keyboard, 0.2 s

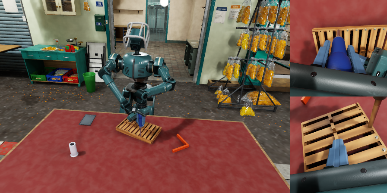R 2 809 1057, 65 58 -48, -59 0 -81, 0. L -8 706 967, -1 100 -2, -72 1 69, 35. Base. Camera 1625, 1 47 88, 100 -3 0

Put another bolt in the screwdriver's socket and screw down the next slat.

L> r4 x35
